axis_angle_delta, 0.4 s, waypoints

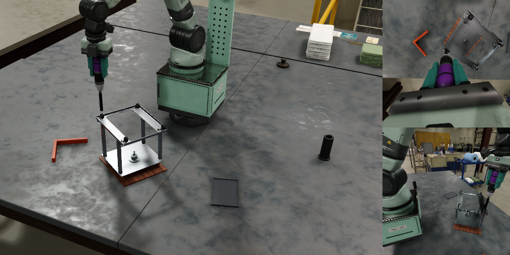R 447 -174 366, 0 0 -100, -21 98 0, 33. Camera 1627 648 1026, -79 -31 -53, -39 92 4

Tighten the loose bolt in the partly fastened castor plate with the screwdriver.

position: -0.7 0.1 -1.0; gripper: 0.0
